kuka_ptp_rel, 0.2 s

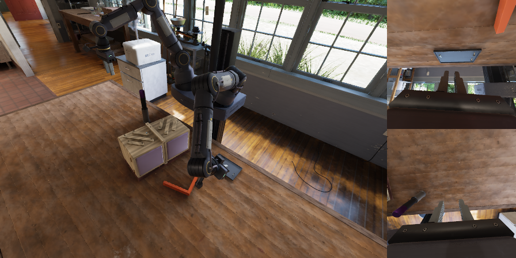R joints 20 18 3 86 -21 71 -11, 452 -400 291, 0 0 -100, 0 -100 0, 36. L joints 2 74 -49 57 3 96 -38, 420 413 88, -77 6 -64, -13 -99 6, 13. Torso joints 534. Base. Camera 900 605 725, -59 -47 -65, -65 76 5

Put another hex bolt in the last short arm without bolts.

R: PTP_REL {A1 0.02, A2 -0.01, A3 -0.01, A4 0.05, A5 0.01, A6 -0.06, A7 -0.01}
L: PTP_REL {A1 6.63, A2 7.53, A3 -0.56, A4 -11.93, A5 -1.57, A6 6.67, A7 1.32}
